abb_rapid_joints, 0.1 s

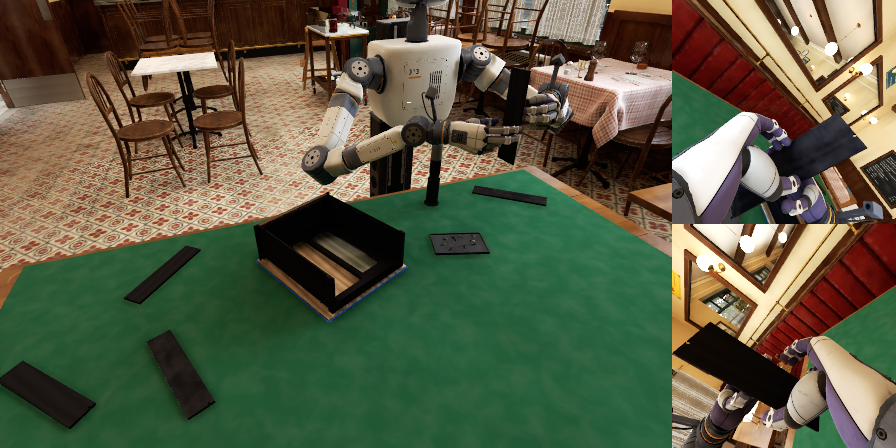R joints 41 36 -39 115 55 -27 93, 562 -3 1082, 3 100 2, 100 -3 2, 77, tips 15 1 124, 24 93 125, 6 93 125, -10 40 67, -21 39 59. L joints 48 42 -39 115 66 -29 91, 564 30 1118, 0 -100 -1, -100 0 -1, 43, tips 13 -16 124, 23 -73 125, 6 -76 125, -10 -43 56, -22 -42 51. Torso joints 622. Base. Camera 1358 -686 1441, -80 23 -55, 30 95 -4
T_ROB_R: MoveAbsJ [41.0,35.8,-38.6,114.9,54.8,-26.9,93.2], vmax, fine, tool0;
T_ROB_R: g_MoveTo 77.2;
T_ROB_R: Set_thumb [15.1,0.9,124.1];
T_ROB_R: Set_index [23.9,93.0,125.5];
T_ROB_R: Set_middle [5.8,93.1,125.3];
T_ROB_R: Set_ring [-9.8,40.2,66.6];
T_ROB_R: Set_little [-21.5,39.4,59.2];
T_ROB_L: MoveAbsJ [47.9,41.9,-39.2,114.9,66.4,-28.5,90.5], vmax, fine, tool0;
T_ROB_L: g_MoveTo 43.2;
T_ROB_L: Set_thumb [13.3,-16.1,124.5];
T_ROB_L: Set_index [23.3,-73.0,125.0];
T_ROB_L: Set_middle [5.9,-75.7,125.2];
T_ROB_L: Set_ring [-9.8,-42.8,56.4];
T_ROB_L: Set_little [-21.9,-42.0,51.3];
Set_torso [622.4];
Set_base [0.0,0.0,0.0];

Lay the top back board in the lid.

T_ROB_R: MoveAbsJ [40.9,35.2,-38.4,114.9,54.1,-27.4,93.5], vmax, fine, tool0;
T_ROB_R: g_MoveTo 76.8;
T_ROB_R: Set_index [23.9,93.7,125.6];
T_ROB_R: Set_middle [5.8,93.2,125.3];
T_ROB_R: Set_ring [-9.9,41.0,66.1];
T_ROB_R: Set_little [-21.3,39.4,59.2];
T_ROB_L: g_MoveTo 28.4;
T_ROB_L: Set_thumb [17.6,-45.7,117.3];
T_ROB_L: Set_index [22.2,-60.4,122.1];
T_ROB_L: Set_middle [5.4,-60.8,120.3];
T_ROB_L: Set_ring [-10.7,-43.1,56.6];
T_ROB_L: Set_little [-21.5,-42.1,51.3];
Set_base [0.0,-0.2,0.0];
